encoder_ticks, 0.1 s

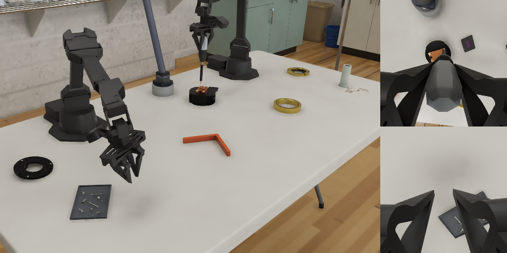R joints -17 29 75 8 71 142, 550 -594 84, 11 11 -99, 31 -95 -7, 30. L joints 76 5 82 0 91 -98, 156 90 229, 0 -2 -100, -11 99 -2, 33. Camera 1310 -1138 703, -63 63 -45, 70 71 2
1850,2383,2901,2144,2861,3669,30,2909,2109,2985,2051,3083,933,33

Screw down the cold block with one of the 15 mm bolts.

1803,2390,2891,2113,2879,3698,30,2909,2109,2985,2051,3083,933,29
